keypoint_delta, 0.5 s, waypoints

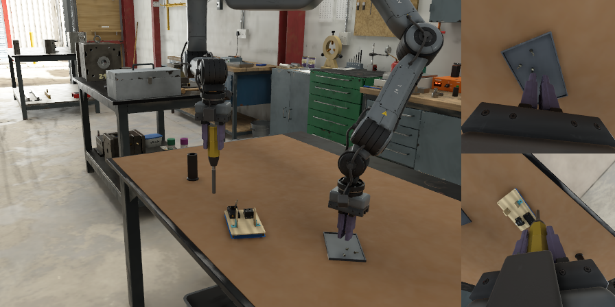R -47 339 1199, 0 100 0, -97 0 25, 32. L 314 549 1057, -2 100 2, -80 -2 60, 10. Base. Camera 594, 0 29 96, 100 -1 0

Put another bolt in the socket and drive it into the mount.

R500499500469501507531501492 L505515492513499508514498509 B500500500
